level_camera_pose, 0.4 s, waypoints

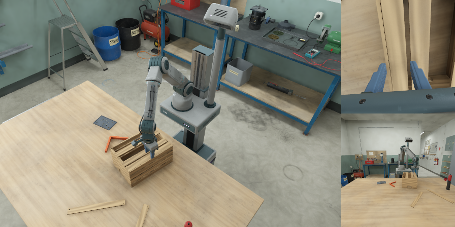R -99 1168 910, 0 100 0, -62 0 78, 42. Base. Camera 1351, 1 68 73, 100 -2 0
R475792478500600500438500578042 B500500500

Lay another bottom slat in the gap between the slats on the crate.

R465785465481598497448493585047
